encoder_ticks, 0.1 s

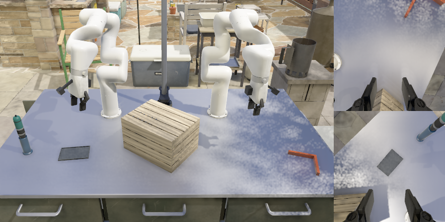R joints -5 -35 -3 144 -10 61 -142, 393 -407 268, 15 -14 -98, -67 -74 1, 62. L joints 1 -24 -15 136 -6 67 -91, 401 431 249, 0 0 -100, 98 17 0, 50. Camera 1581 5 976, -85 1 -53, 1 100 0
1990,1652,2011,3689,1934,2745,437,62,2058,1776,1875,3594,1974,2815,1017,50

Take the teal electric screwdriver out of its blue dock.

1959,1661,1956,3686,1888,2704,387,62,2058,1776,1875,3594,1974,2815,1017,50
